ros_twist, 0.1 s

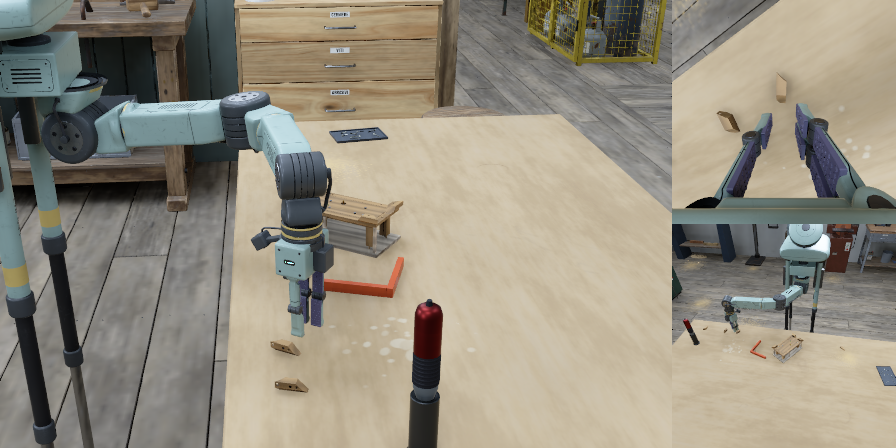R 651 -468 67, 0 0 -100, 49 87 0, 30. Base. Camera 621 -1646 760, 6 91 -41, 100 -7 0

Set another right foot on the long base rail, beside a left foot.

twist: {linear: {x: -0.038, y: 0.070, z: -0.047}, angular: {x: 0.05, y: -0.01, z: -0.14}}
gripper: {position: 0.030}
cmd_vel: {linear: {x: 0.000, y: 0.000}, angular: {z: 0.00}}
